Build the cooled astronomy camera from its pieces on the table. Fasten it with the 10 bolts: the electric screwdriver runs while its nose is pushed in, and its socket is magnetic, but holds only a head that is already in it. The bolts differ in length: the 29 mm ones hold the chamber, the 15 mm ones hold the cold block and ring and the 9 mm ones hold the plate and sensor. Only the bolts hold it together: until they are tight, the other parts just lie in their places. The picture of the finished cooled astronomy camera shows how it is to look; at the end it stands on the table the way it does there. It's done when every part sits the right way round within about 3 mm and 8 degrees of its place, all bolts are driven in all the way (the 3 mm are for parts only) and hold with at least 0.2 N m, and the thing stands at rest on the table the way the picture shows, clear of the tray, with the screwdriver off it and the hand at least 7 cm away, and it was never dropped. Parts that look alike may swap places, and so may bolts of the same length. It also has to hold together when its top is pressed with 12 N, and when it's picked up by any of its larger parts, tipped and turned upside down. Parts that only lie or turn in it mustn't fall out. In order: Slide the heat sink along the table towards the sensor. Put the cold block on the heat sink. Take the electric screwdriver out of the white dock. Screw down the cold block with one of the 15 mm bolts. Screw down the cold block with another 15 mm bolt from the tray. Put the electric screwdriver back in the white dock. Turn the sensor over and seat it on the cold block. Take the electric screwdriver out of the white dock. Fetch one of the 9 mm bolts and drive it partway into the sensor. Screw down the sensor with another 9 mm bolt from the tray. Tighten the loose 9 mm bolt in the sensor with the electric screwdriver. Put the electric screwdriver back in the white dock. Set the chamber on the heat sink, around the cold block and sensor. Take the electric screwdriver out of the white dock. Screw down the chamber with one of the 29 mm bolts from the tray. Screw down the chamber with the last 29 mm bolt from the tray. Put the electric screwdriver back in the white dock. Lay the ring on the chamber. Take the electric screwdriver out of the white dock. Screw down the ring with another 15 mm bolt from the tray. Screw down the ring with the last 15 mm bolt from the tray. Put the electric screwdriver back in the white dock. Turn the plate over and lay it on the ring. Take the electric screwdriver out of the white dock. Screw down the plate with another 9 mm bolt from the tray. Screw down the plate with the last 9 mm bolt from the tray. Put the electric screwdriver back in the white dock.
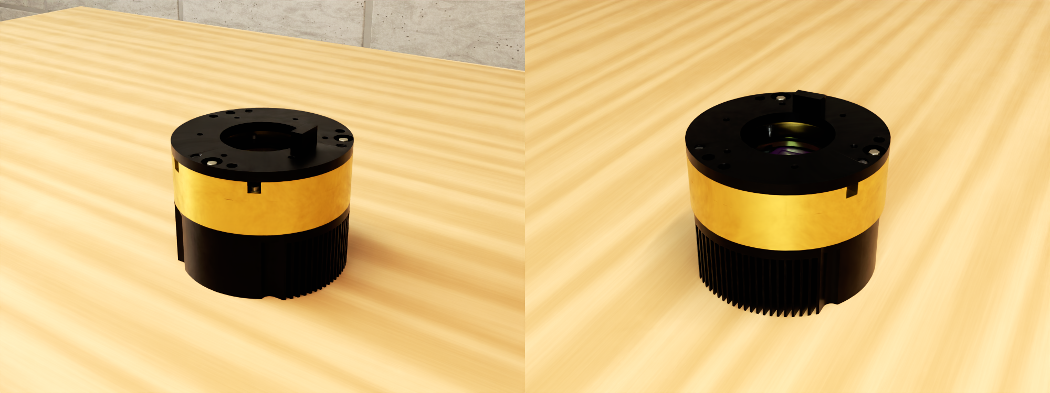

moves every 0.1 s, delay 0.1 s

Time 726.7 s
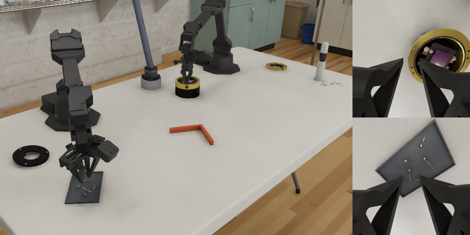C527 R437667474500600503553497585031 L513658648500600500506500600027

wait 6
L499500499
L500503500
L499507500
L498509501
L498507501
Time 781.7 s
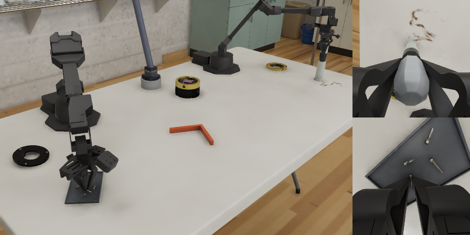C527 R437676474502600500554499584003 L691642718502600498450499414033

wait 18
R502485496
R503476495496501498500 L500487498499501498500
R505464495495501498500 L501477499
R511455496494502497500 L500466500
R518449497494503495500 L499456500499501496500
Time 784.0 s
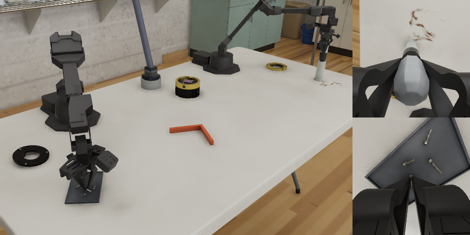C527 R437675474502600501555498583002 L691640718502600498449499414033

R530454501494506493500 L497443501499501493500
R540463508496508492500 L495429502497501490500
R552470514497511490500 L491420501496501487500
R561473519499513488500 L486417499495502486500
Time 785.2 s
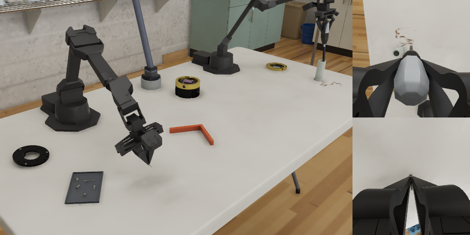C527 R484666497528596508582472549002 L681613702513598488427501431033

R556475545509516489500 L461473443493525491500
R557474549510516490500 L458474445493525491500
R557471554512516490500 L457474448492525491500
R556469558513516491500 L456474450492525492500
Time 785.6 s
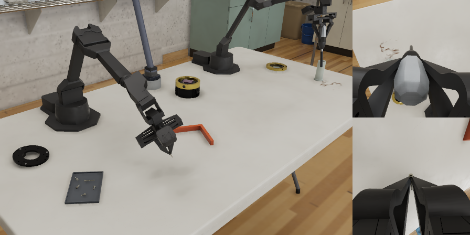C527 R501665511537592515587460528002 L671613684512597481411501454033

R553468560514516491500 L455474452491525492500
R550468561515517492500 L452475453491525492500
R547467561516517493500 L450474457491525492500
R544467561517516494500 L448473461491524492500
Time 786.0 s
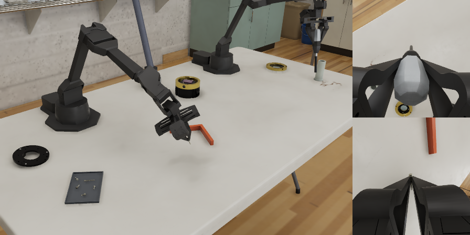C527 R516662530545586524589454503002 L659614668508596473402502479033

R540466560517515495500 L448472464490523493500
R538467559517515495500 L448472466490522493500
R535467561518515496500 L446473466490522493500
R533467565519515497500 L444475466490523493500
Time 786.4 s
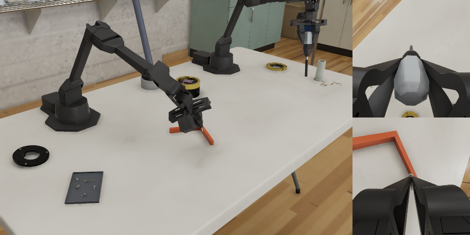C527 R528659548550580533587456477002 L645614656503594467400505504033

R530468569521515499500 L441475467489523493500
R527468571522515500500 L439475469489523494500
R524468572523514501500 L438473473489523494500
R522467571523514502500 L437472475489523495500
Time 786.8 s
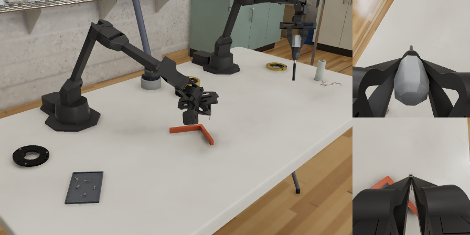C527 R536657569553573543582468452002 L629615645498592462404509528033

R518466571523514504500 L437473478488523495500
R513467571523513505500 L436474481488522495500
R509468567520511504500 L435475483487522495500
R506467560517509502500 L434475485487522495500
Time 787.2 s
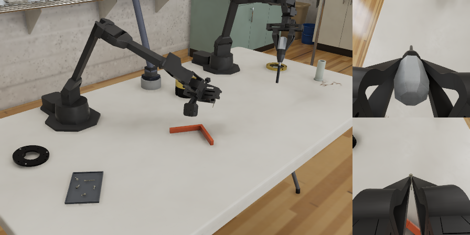C527 R541654591553566552575491434002 L611615636490590458414513550033

R503466551512506500500 L434476488487522496500
R501464542508504499500 L434476491487522496500
R499466531 L434476494487521497500
R499468521 L434475496487521497500
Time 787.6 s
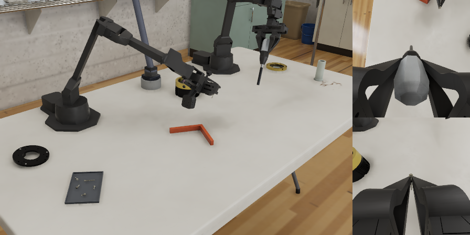C527 R542651606553562557570505429002 L592616631482588455429520567033

R500471512 L433474499487521497500
L432474502487521498500
R501475503 L433474505486521498500
L436475508486520498500
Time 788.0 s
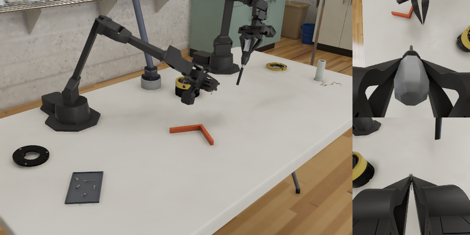C527 R541650610553562558570506429002 L572616630473585454446526580033

L440476509487519499500
L444475510488517499500
L454475509489514500500
L466475509490510500500
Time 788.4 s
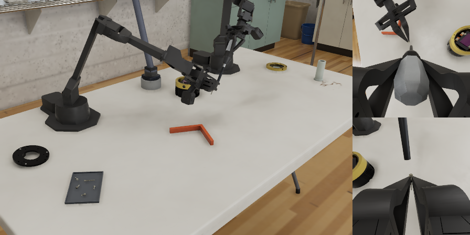C527 R541650610553562558570506429002 L554617631465582455464533587033

L479475507
hold
L494474505493501501500
hold
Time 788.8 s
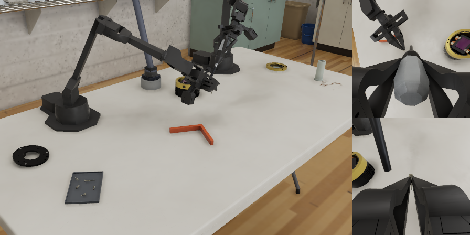C527 R541650610553562558570506429002 L548617632462581455470535589033

hold
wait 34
R501476501
R497475504
R491475508
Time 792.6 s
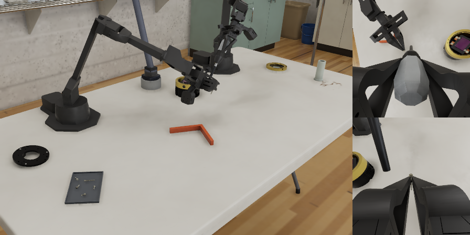C527 R541650610553562558570506429002 L548617632462581455470535589033

R486474513
R484473516
R486474516499500495500
R488476514
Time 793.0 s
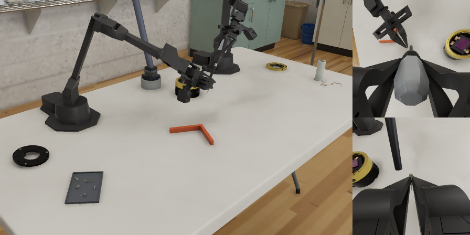C527 R537649614553562558570506429002 L548617632462581455470535589033

hold
R496478506
hold
hold
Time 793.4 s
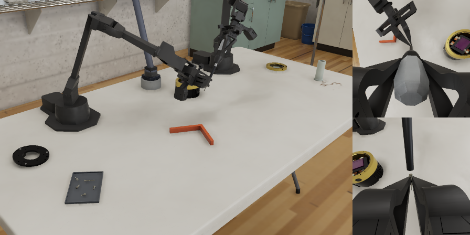C527 R534649616553563557570505429002 L548617632462581455470535589033

hold
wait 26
R502484502
R503490503
R503492503
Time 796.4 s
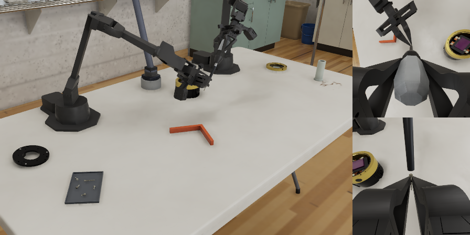C527 R534648616553562557570505429002 L548617632462581455470535589033

hold
R502493502
hold
hold
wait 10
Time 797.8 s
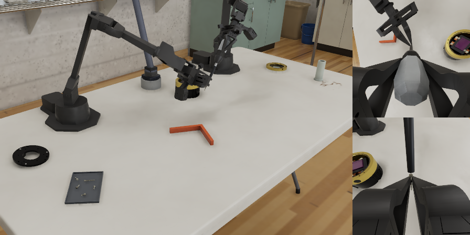C527 R535648617555561557570503429002 L548617632462581455470535589033

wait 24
L498476503
hold
R502490501
R502484501
R503479501
R503477502
hold
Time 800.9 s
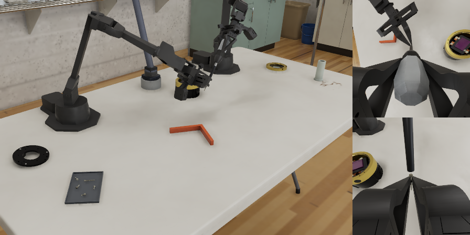C527 R535648617554562557570505428002 L548617632462581455470535589033

R503479502
R503479502
hold
hold
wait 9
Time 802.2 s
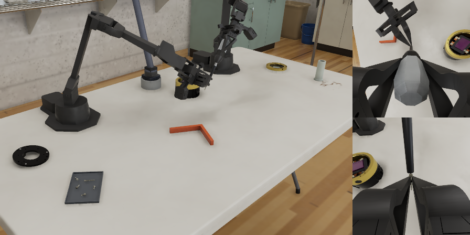C527 R535648617554563557570505429002 L548617632462581455470535589033

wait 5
R502479502
R502477502
R502476501
hold
hold
hold
hold
